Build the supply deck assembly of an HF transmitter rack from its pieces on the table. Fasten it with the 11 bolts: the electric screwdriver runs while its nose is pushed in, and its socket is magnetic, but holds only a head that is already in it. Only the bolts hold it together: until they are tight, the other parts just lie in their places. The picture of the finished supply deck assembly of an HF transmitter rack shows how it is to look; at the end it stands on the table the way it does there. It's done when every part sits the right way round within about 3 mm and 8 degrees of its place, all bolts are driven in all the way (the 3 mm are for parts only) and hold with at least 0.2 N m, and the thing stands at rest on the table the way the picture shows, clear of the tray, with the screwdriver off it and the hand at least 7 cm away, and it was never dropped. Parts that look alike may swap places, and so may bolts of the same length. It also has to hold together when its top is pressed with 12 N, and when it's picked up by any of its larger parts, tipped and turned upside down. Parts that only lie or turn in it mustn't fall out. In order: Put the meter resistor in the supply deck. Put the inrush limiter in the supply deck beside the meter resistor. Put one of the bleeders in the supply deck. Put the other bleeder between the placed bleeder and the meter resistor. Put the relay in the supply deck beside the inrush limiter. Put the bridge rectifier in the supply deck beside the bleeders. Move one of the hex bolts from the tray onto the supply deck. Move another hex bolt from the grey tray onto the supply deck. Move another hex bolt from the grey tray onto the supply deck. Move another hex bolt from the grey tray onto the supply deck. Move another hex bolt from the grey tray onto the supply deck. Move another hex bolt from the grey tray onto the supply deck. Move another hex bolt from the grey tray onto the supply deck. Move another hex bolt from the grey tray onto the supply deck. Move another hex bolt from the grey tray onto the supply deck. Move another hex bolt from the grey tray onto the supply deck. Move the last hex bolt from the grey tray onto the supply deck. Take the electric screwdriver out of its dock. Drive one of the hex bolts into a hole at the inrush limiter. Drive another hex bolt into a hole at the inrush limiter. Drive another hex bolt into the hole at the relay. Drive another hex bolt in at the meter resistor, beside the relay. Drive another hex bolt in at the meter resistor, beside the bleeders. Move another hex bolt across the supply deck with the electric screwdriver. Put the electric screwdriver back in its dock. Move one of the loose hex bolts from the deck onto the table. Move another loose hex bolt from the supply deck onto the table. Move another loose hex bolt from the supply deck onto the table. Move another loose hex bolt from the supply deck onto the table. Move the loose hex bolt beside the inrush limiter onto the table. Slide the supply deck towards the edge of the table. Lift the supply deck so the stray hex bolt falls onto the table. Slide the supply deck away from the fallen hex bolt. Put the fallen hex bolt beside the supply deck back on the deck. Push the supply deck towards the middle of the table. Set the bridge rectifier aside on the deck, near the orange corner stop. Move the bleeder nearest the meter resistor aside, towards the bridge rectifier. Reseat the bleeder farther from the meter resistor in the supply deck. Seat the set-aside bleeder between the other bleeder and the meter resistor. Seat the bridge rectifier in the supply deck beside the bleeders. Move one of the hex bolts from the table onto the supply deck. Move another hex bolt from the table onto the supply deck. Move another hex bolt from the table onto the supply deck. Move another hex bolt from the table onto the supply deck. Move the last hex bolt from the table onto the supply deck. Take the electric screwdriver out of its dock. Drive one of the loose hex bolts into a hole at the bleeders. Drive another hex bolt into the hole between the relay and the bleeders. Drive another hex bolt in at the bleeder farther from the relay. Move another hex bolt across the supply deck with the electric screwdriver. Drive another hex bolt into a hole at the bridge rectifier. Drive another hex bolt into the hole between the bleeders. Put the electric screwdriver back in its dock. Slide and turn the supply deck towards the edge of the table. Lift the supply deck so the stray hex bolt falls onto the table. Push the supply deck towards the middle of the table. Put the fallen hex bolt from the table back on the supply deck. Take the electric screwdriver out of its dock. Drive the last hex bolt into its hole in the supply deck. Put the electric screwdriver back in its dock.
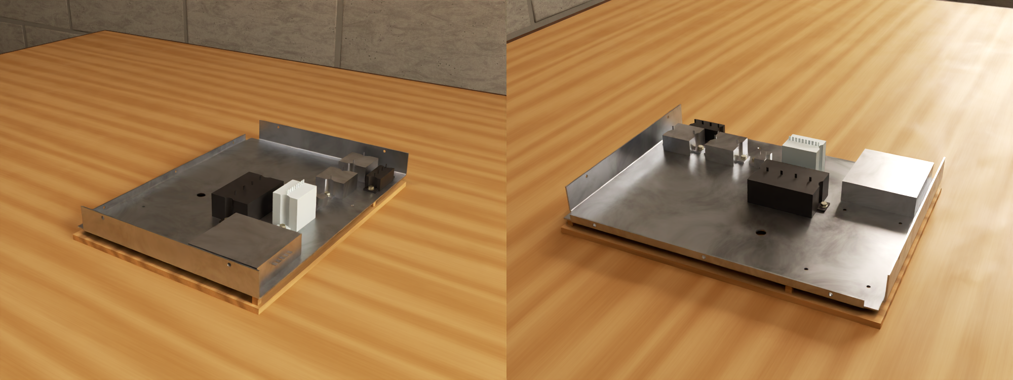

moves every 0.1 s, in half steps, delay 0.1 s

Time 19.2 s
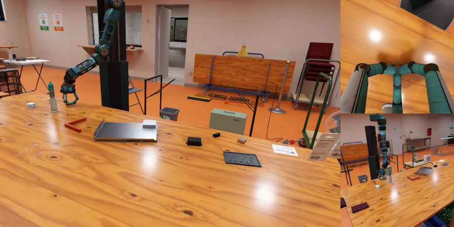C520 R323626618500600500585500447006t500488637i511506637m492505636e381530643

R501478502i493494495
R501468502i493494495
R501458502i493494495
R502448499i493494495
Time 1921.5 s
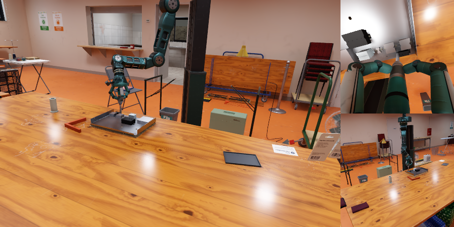C520 R428598568501600499462501592024t500479634i519511633m483510633e480537612

R499500498i481498489m512487489
R499496498i481498489m512487489
R498496501i481498489m512487489
R498498501i481498489m512487489
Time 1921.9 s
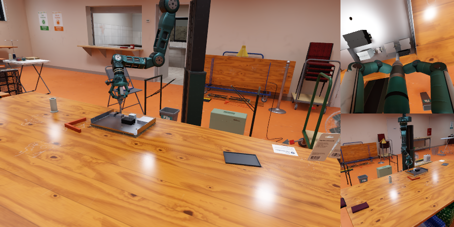C520 R428597568501600500462501592024t500479635i519511634m484509633e480537612

R497498500i481498489m512487489
Ri481497489m512487489
Ri481497489m512487489
Ri481497489m512487489
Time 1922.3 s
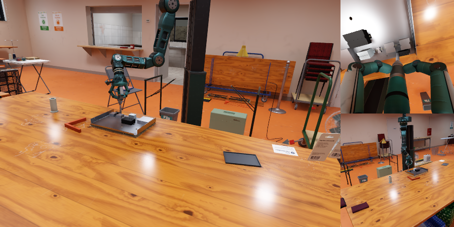C520 R428597568501600500462501592024t500479635i519511634m484509633e480537612

Ri481497489m512488489
Ri481497489m512488489
R500498500i481497488m512488489
Ri481497488m512488489
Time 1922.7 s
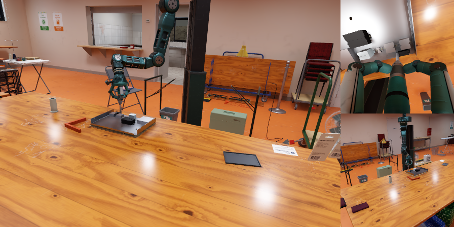C520 R428597568501600500462501592024t500479635i519511634m484509633e480537612

Ri481497488m512488489
Ri481497488m512488489
Ri481497488m512488489
Ri481497488m512488489
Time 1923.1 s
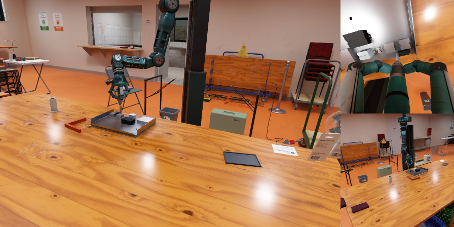C520 R428597568501600500462501592024t500479635i519511634m484509633e480537612

Ri481497488m512488489
Ri481497488m512488489
Ri481497488m512488489
Ri481497488m512488489
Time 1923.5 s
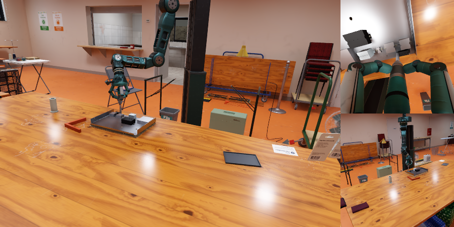C520 R428597568501600500462501592024t500479635i519511634m484509633e480537612

Ri481497488m512488489
Ri481497488m511488489
Ri481497488m511488489
Ri481497488m511488490
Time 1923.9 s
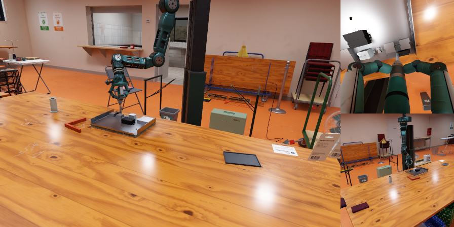C520 R428597568501600500462501592024t500479635i519511634m484509633e480537612

Ri481497488m511488490
Ri481497488m511488490
Ri481497488m511488490
Ri481497488m511488490
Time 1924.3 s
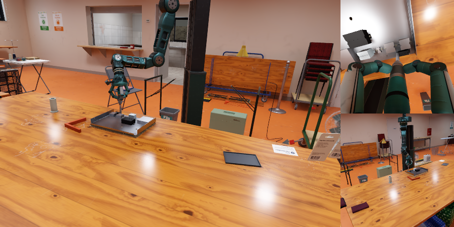C520 R428597568501600500462501592024t500479635i519511634m484509633e480537612

Ri481497488m511488490
Ri481497488m511488490
Ri481497488m511488490
Ri481497488m511488490
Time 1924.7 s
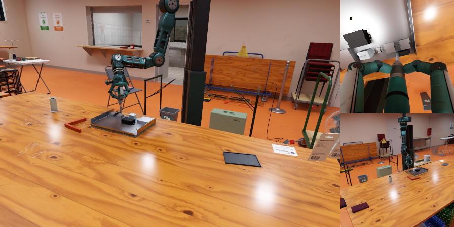C520 R428597568501600500462501592024t500479635i519511634m484509633e480537612

Ri481497488m511488490
Ri481497488m511488490
Ri481497488m511488490
Ri481497488m511488490
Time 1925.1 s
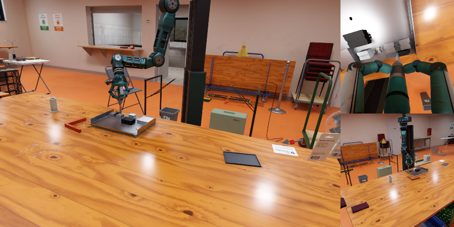C520 R428597568501600500462501592024t500479635i519511634m484509633e480537612

Ri481497488m511488490
Ri481497488m511488490
Ri481497488m511488490
Ri481497488m511488490
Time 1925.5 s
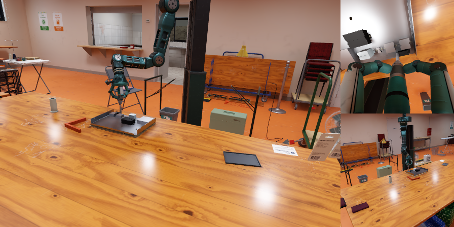C520 R428597568501600500462501592024t500479635i519511634m484509633e480537612

R499496498i481497488m511488491
R499490498i481497488m511489491
R499482498i481497487m511489490
R500470497i481496487m511489490
R502462496i481496487m511489490
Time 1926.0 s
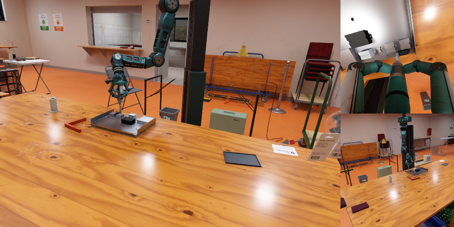C520 R428594567501600500462501592024t500479635i519511634m484509634e480537612

R508458488i481496487m511489490
R515460477i481496487m511489490
R526470460i481496487m511489490
R536478444i481496487m511489490
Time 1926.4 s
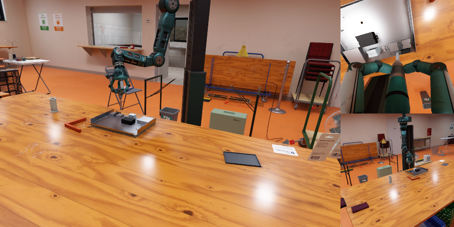C520 R430586564501600499462501592024t500479635i519511634m484509634e480537612

R546488430i481496487m511489490
R554496418i481496487m511489490
R558500413i481496487m511489490
R556498414i481496487m511489490
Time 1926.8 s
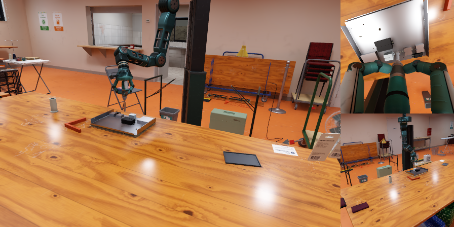C520 R440585548501600500462500592024t500479635i519511634m484509634e482537608

R556496414i481496487m511489490
R557496416i481496487m511489490
R557500419i481496487m511489490
R553502422i481496487m511489490
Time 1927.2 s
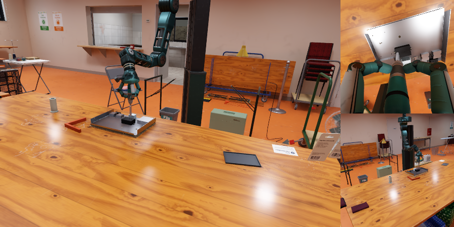C520 R452584530501600500462500592024t500479635i519511634m484509634e482536601

R546506436i481496487m511489490
R536508452i481496487m511489490
R523508471i481496487m511489490
R511506485i481496487m511489490
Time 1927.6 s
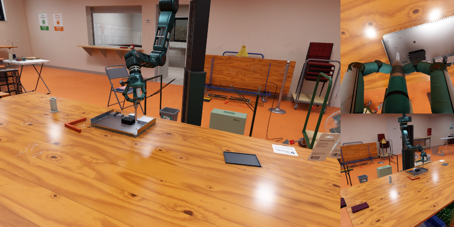C520 R461586517501600500462500592024t500479635i519511634m484509634e483534593

R503502495i481496487m511489490
R502500499i481496487m511489490
Ri481496487m511489490
Ri481496487m511489490
Ri481496488m511489491
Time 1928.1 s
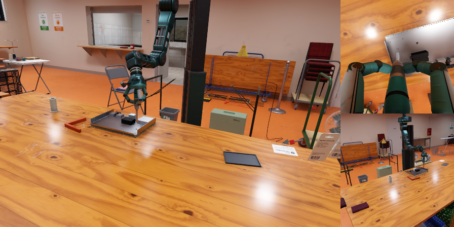C520 R462587516501600500462501592024t500479635i519511634m484509634e483534592

Ri481496488m511489491
Ri481496487m511489490
Ri481496487m511489490
Ri481496487m511489490
Ri481496488m511489491
Ri481496488m511489491
Ri481496488m511489491
Ri481496487m511490490
Ri481496487m511490490
R500502500i481496488m511490491
R499510498i481496488m511490491
R499522496i481495488m511490491
R499532493i481495488m511490491
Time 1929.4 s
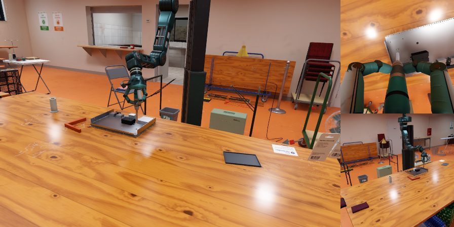C520 R462588516501600500462501592024t500479635i519511634m484509634e483533592

R499532493i481495488m511490491
R498522494i481495488m511490491
R499510496i481495488m511490491
Ri481495488m511490491
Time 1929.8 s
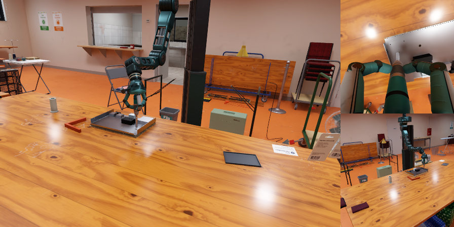C520 R462594515501600500462501592024t500479635i519511634m484509634e483533590

Ri481495488m511490491
Ri481495488m511490491
Ri481495488m511490491
Ri481495488m511490491
Ri481495488m511490491
R500502503i481495488m511490491
R500504503i481495488m511490491
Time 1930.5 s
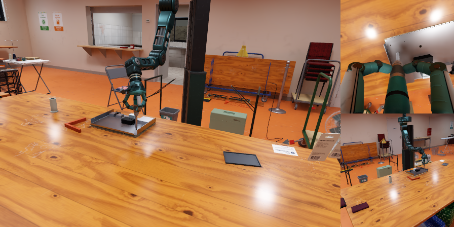C520 R462595514501600499462501592024t500479635i519511634m484509634e483533590

R500504503i481495488m511490491
R500502500i481495488m511490491
R500502500i481495488m511490491
Ri481495488m511490491
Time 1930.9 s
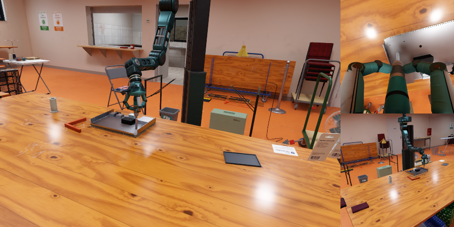C520 R462596515501600500462501592024t500479635i519511634m484509634e483533590

Ri481495488m511490491
Ri482495488m511490491
Ri482495488m511490491
Ri482495488m511490491
R498500501i482495488m511490491
R497500503i482495488m511490491
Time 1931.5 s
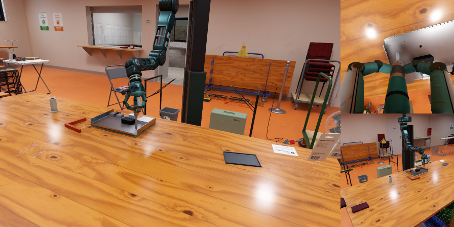C520 R462596515501600499462501592024t500479635i519511634m484509634e483533590

R494500505i482495488m511490491
R487500506i482495488m511490491
R480500507i482495488m511490491
R475500508i482495488m511490491
